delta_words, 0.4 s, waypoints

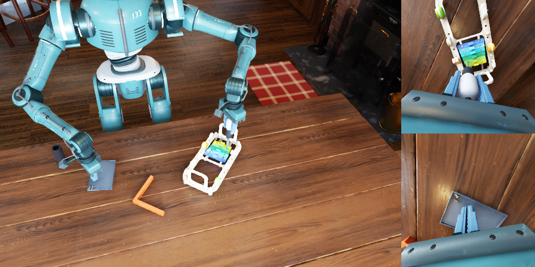R -403 1047 752, 0 100 0, -68 0 73, 2. L 138 907 902, -1 100 -1, -55 0 84, 34. Base. Camera 1074, 2 72 69, 100 -2 0

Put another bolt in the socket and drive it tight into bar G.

R right 0 close 2 L up 1 tipaway 0 close 34 B500500500
